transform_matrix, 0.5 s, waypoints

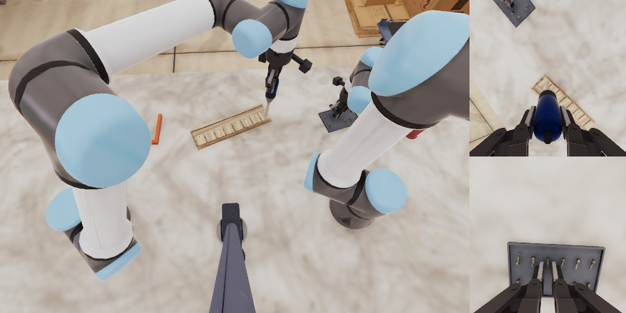R 432 -452 31, 0 0 -100, 31 -95 0, 10. L 430 -156 231, 0 1 -100, -91 42 0, 36. Camera -100 -3 841, 41 -2 -91, -6 -100 0
right matrix: 0.950 0.312 0.003 0.432 0.312 -0.950 0.000 -0.452 0.003 0.000 -1.000 0.031; gripper: 0.010
left matrix: -0.421 -0.907 0.001 0.430 -0.907 0.421 0.008 -0.156 -0.008 0.003 -1.000 0.231; gripper: 0.036

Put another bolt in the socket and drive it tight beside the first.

right matrix: 0.950 0.312 0.004 0.432 0.312 -0.950 0.000 -0.452 0.004 0.001 -1.000 0.028
left matrix: -0.421 -0.907 0.001 0.430 -0.907 0.421 0.007 -0.156 -0.007 0.002 -1.000 0.230; gripper: 0.026
